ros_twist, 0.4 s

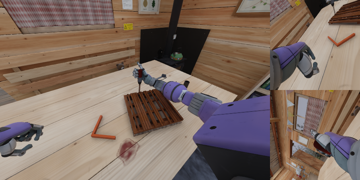R 606 -338 231, 15 92 35, 97 -21 11, 0, tips 68 94 79, 22 45 84, 5 39 77, -11 37 70. L 499 183 142, 0 1 -100, -76 65 0, 4, tips 18 -33 106, 18 -61 108, 7 -44 74, -10 -40 66. Base. Head -35 39. Camera 170 -49 514, 63 -45 -63, -58 -82 0

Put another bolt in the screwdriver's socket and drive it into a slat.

right_twist: {linear: {x: 0.000, y: 0.000, z: 0.009}, angular: {x: 0.00, y: 0.00, z: 0.00}}
right_gripper: {position: 0.000}
right_thumb: {thumb_x: 0.000, thumb_y: 0.000, thumb_z: 0.000}
right_index: {index_x: 0.000, index_y: 0.000, index_z: 0.000}
right_middle: {middle_x: 0.000, middle_y: 0.000, middle_z: 0.000}
right_ring: {ring_x: 0.000, ring_y: 0.000, ring_z: 0.000}
left_twist: {linear: {x: 0.000, y: 0.000, z: 0.000}, angular: {x: 0.00, y: 0.00, z: 0.00}}
left_gripper: {position: 0.005}
left_thumb: {thumb_x: 0.000, thumb_y: 0.000, thumb_z: 0.000}
left_index: {index_x: 0.000, index_y: 0.000, index_z: 0.000}
left_middle: {middle_x: 0.000, middle_y: 0.000, middle_z: 0.000}
left_ring: {ring_x: 0.000, ring_y: 0.000, ring_z: 0.000}
cmd_vel: {linear: {x: 0.000, y: 0.000}, angular: {z: 0.000}}
head: {pan: 0.00, tilt: 0.00}
